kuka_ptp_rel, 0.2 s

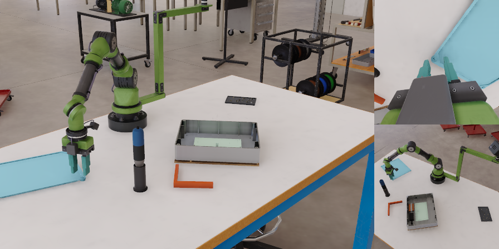R joints 53 44 -5 84 -13 62 -13, 270 -416 39, -1 0 -100, -89 -45 1, 36. Camera 1523 -1155 803, -65 65 -39, 71 71 0

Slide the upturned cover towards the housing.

PTP_REL {A1 0.04, A2 0.14, A3 0.05, A4 0.08, A5 0.07, A6 -0.27, A7 0.09}
